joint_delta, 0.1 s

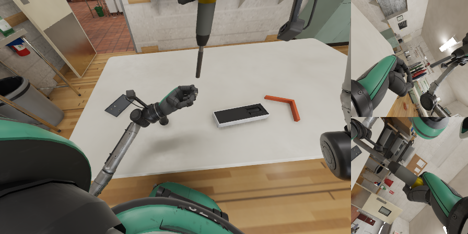R joints 71 13 -31 105 100 -66 -110, 442 124 472, 51 86 -10, -86 50 -7, 0, tips 36 65 102, 20 35 71, 5 34 70, -9 31 66, -22 30 63. L joints -7 14 -1 122 114 -46 14, 410 64 236, -10 -93 34, -100 9 -5, 0, tips 18 -40 106, 19 -52 108, 7 -43 71, -10 -41 62, -21 -40 56. Torso joints 219. Base. Head 20 46. Camera 140 27 499, 53 24 -81, 34 -94 -5

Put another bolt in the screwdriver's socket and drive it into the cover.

R450498495497528482435500t498507495i502510487m499511487r499511485l500508482 L503472493471559483434501t500499499i500501499m500500500r500500500l500500501
